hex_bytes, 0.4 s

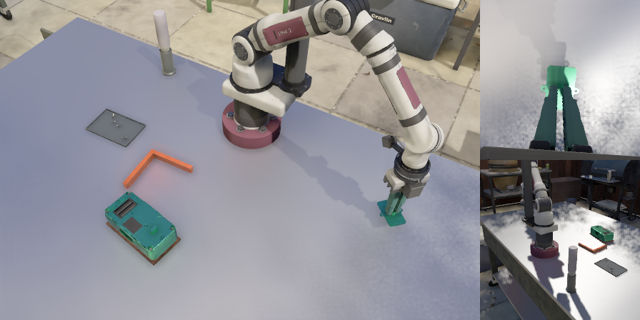R 348 873 572, 1 100 -1, 97 -1 25, 7. Camera 936, -1 77 64, 100 1 0

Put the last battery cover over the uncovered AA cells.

8A73D46B58037FE9B9EEA
